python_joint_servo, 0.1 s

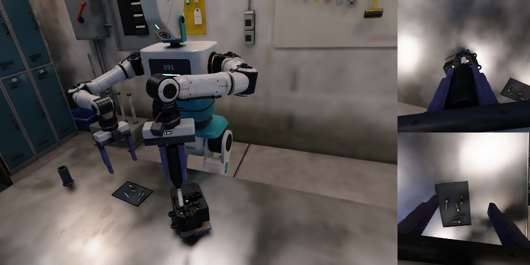R joints 74 31 -78 101 -102 93 -2, 451 -100 116, 1 7 -100, -94 35 1, 99. L joints 96 29 -81 56 -92 102 -128, 600 257 257, 1 0 -100, 43 -90 0, 33. Torso joints 354. Base. Camera 1073 581 703, -78 -40 -48, -41 91 -9
right.servo_j([1.288, 0.547, -1.356, 1.760, -1.780, 1.615, -0.038])
right.gripper.move(0.099)
left.servo_j([1.676, 0.505, -1.421, 0.979, -1.604, 1.783, -2.226])
left.gripper.move(0.033)
torso.move(0.354)
base.move(0.000, 0.000, 0.000)

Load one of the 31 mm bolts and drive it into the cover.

right.servo_j([1.240, 0.506, -1.394, 1.704, -1.840, 1.534, -0.154])
left.servo_j([1.678, 0.506, -1.420, 0.980, -1.603, 1.784, -2.225])
left.gripper.move(0.000)
